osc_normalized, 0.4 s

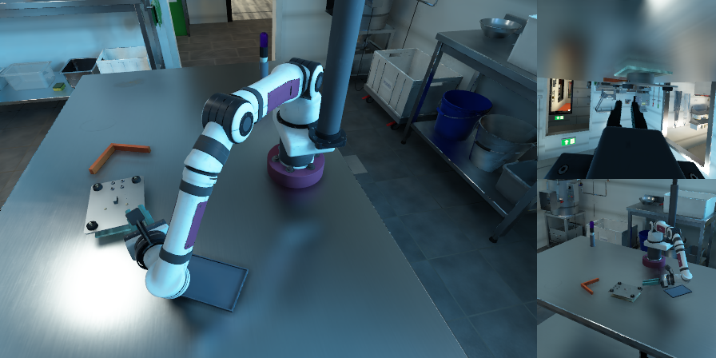R 423 160 79, 38 -89 -25, 92 39 3, 16. Camera 218 646 588, -15 -72 -68, -98 20 0

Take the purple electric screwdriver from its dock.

[-0.071, -0.117, 0.030, 0.057, 0.013, -0.112, -0.41]
